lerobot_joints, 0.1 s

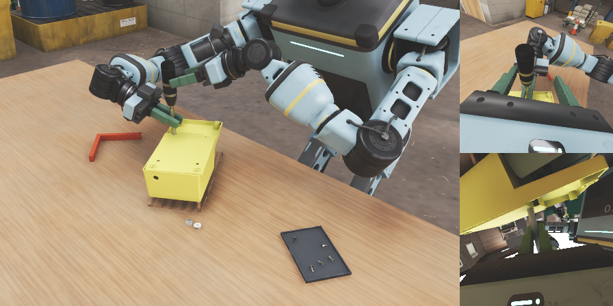R joints 93 34 -48 69 -52 97 -73, 542 -148 154, -40 83 -38, -91 -39 11, 11. L joints 99 13 -59 110 -131 56 21, 522 -137 267, 42 -83 -36, -90 -43 -5, 75. Torso joints 335. Base. Camera 1160 668 656, -61 -61 -51, -71 70 0
{"right_j1.pos": 92.7, "right_j2.pos": 33.7, "right_j3.pos": -48.1, "right_j4.pos": 69.5, "right_j5.pos": -52.5, "right_j6.pos": 97.0, "right_j7.pos": -72.8, "right_grip.pos": 10, "left_j1.pos": 99.2, "left_j2.pos": 13.3, "left_j3.pos": -58.5, "left_j4.pos": 109.6, "left_j5.pos": -130.9, "left_j6.pos": 56.0, "left_j7.pos": 20.7, "left_grip.pos": 68, "t1.pos": 334.5, "forward.pos": 0.0, "left.pos": 0.0, "turn_left.pos": 0.0}

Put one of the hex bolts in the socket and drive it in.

{"right_j1.pos": 96.3, "right_j2.pos": 29.1, "right_j3.pos": -50.2, "right_j4.pos": 61.7, "right_j5.pos": -52.8, "right_j6.pos": 106.3, "right_j7.pos": -78.3, "right_grip.pos": 0, "left_j1.pos": 99.2, "left_j2.pos": 13.3, "left_j3.pos": -58.5, "left_j4.pos": 109.6, "left_j5.pos": -130.7, "left_j6.pos": 55.9, "left_j7.pos": 20.6, "left_grip.pos": 68, "t1.pos": 334.5, "forward.pos": 0.0, "left.pos": 0.1, "turn_left.pos": 0.0}
